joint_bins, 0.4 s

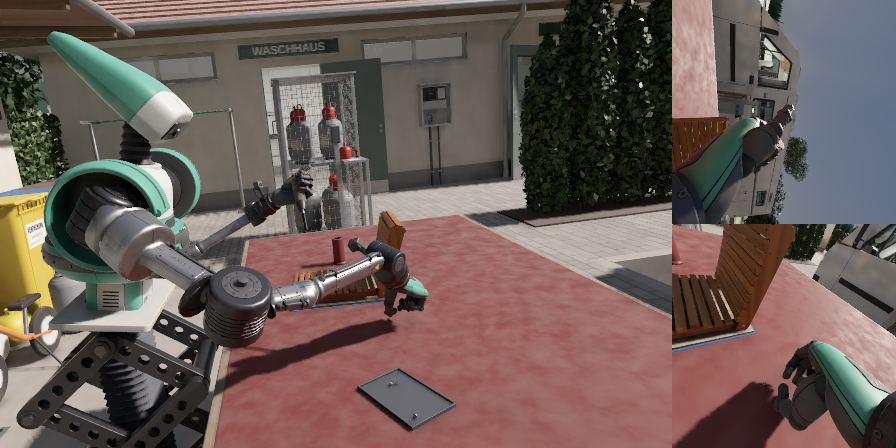R joints 66 36 -63 81 77 -52 5, 598 -68 24, -17 26 -95, 83 55 1, 0, tips 17 36 106, 18 59 107, 6 43 74, -10 40 66, -21 39 59. L joints -14 22 32 130 140 -29 40, 435 326 343, 29 -61 74, -95 -24 18, 0, tips 67 -95 79, 22 -48 81, 5 -45 79, -12 -42 78, -30 -50 79. Torso joints 197. Base. Camera 358 -1040 481, 12 97 -22, 99 -14 -9

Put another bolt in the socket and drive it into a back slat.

128 127 128 126 129 127 126 1 128 128 128 128 128 128 128 128 128 128 128 128 128 128 128 128 128 129 128 128 127 128 0 128 128 128 128 128 128 128 128 128 128 128 128 128 128 128 128 128 128 128
